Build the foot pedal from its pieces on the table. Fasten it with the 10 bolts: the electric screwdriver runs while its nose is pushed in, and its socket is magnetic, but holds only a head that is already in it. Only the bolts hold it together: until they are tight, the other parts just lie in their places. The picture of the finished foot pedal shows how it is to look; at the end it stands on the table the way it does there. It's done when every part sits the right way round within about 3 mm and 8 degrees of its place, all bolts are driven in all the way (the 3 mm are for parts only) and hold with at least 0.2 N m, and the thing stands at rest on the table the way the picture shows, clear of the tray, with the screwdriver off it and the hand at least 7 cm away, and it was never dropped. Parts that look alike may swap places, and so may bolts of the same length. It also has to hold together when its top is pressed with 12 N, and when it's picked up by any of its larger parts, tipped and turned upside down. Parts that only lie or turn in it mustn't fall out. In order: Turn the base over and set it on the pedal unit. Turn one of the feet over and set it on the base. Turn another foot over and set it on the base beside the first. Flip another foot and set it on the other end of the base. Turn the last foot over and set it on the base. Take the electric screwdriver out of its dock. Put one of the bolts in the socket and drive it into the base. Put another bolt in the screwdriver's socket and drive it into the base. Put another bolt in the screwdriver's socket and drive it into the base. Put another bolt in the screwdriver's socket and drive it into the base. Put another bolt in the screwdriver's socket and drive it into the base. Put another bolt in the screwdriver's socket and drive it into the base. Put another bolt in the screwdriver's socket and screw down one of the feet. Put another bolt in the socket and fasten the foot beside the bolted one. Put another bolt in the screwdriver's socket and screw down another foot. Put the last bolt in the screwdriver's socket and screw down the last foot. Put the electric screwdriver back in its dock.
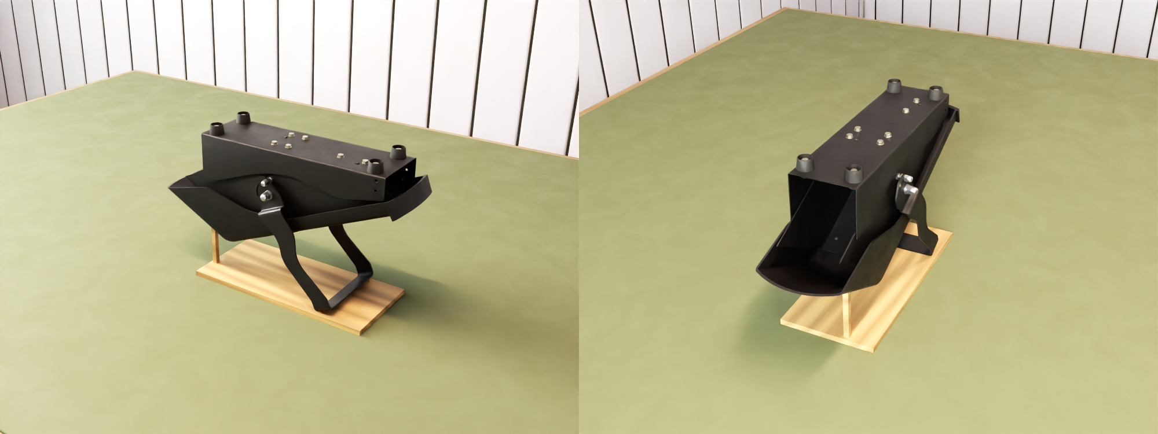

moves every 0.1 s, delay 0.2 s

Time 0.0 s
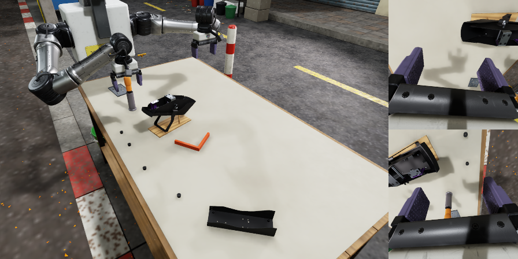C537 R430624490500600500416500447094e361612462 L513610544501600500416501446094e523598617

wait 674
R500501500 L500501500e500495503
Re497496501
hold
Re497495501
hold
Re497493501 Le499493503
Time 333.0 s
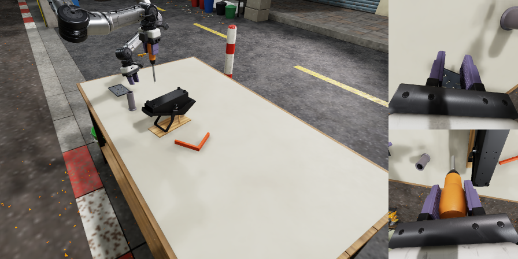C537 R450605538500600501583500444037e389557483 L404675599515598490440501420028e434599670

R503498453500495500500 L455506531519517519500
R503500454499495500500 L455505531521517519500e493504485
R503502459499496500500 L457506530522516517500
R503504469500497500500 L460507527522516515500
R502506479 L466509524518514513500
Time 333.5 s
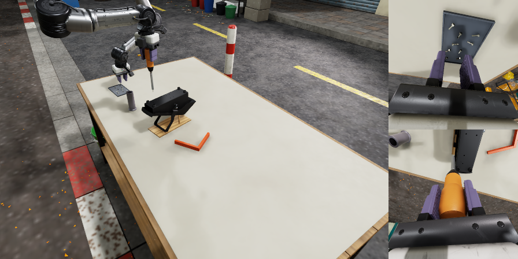C537 R451604516500600500588500452037e382551475 L383677614486597522420502440028e433600667

R501507486 L478511516512509508500
R502506490 L490511508507505504500
R501503493 L496509501
R500501496 L499505499
hold
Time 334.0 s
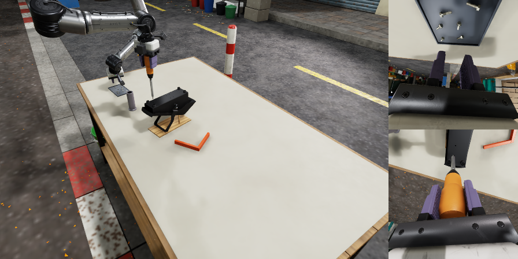C537 R452608506500600501589501454037e378550473 L371683623477585547410501456028e424603658

hold
hold
hold
hold
hold
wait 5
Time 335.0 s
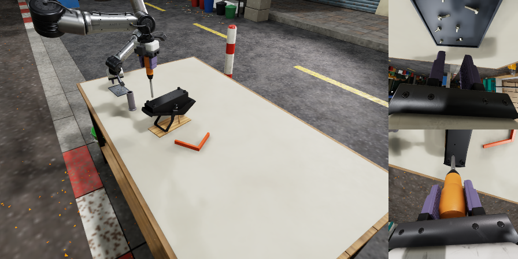C537 R452608506500600501589501454037e378551473 L371683623477585547410501456028e424603658

hold
hold
hold
hold
hold
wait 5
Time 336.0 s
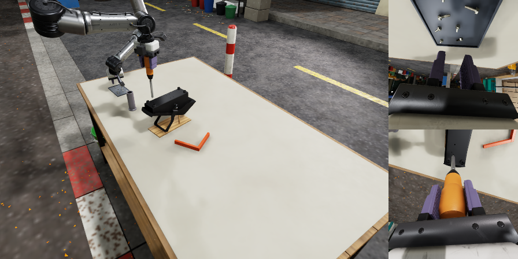C537 R452608506500600501589501454037e378551473 L371683623477585547410501456028e424603658

hold
hold
hold
hold
hold
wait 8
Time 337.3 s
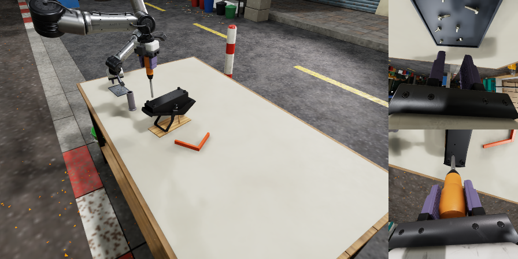C537 R452608506500600501589501454037e378551473 L371683623477585547410501456028e424603658

hold
hold
hold
hold
hold
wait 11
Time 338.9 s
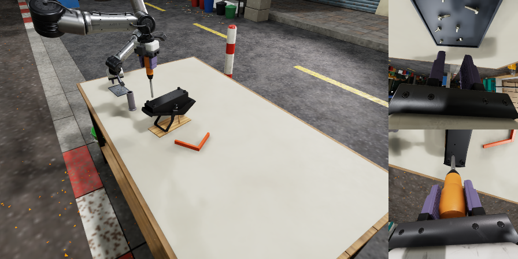C537 R452608506500600501589501454037e378551473 L371683623477585547410501456028e424603658

hold
hold
hold
hold
hold
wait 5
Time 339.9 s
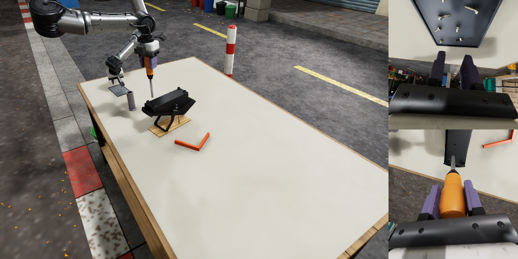C537 R452608506500600501589501454037e378551473 L371683623477585547410501456028e424603658

hold
hold
hold
hold
hold
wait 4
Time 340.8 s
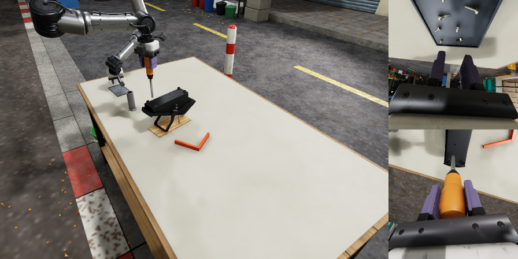C537 R452608506500600501589501454037e378551473 L371683623477585547410501456028e424603658

hold
hold
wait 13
L501501500500500500482
R501500500 L501502500500499500500
R501501500 L501503500
